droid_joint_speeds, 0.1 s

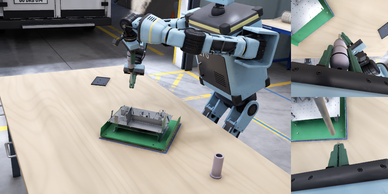R joints 98 55 -96 117 -114 40 14, 494 -144 893, 36 52 -78, 82 -57 0, 2. L joints 118 -2 -84 53 110 -92 55, 538 -75 1067, -21 -27 -94, 1 -96 27, 36. Torso joints 444. Base. Camera 1226 1378 1546, -44 -81 -39, -89 45 6

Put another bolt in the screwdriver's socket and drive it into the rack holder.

[0.00, -0.01, 0.00, -0.01, 0.00, 0.00, 0.00, 1.00, -0.10, 0.00, 0.02, -0.01, -0.02, 0.09, -0.04, 1.00, 0.000, 0.000, 0.000, 0.00]
